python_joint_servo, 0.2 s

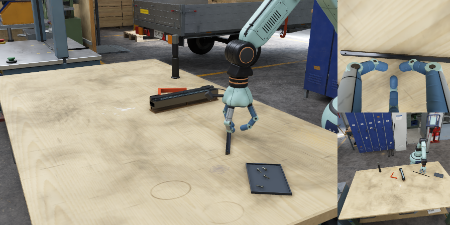R joints 6 27 99 2 42 146, 482 -51 29, 1 0 -100, -89 -45 -1, 28, tips 0 -22 133, 19 11 133, -19 11 132. Torso joints 155. Base. Camera 1168 827 489, -42 -84 -34, -89 45 -1
arm.servo_j([0.100, 0.476, 1.735, 0.027, 0.737, 2.550])
arm.gripper.move(0.028)
arm.move_thumb(0.000, -0.022, 0.133)
arm.move_index(0.019, 0.011, 0.133)
arm.move_middle(-0.019, 0.011, 0.132)
torso.move(0.155)
base.move(0.000, 0.000, 0.000)

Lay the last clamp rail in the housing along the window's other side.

arm.servo_j([0.100, 0.476, 1.735, 0.028, 0.736, 2.621])
arm.move_middle(-0.019, 0.012, 0.133)
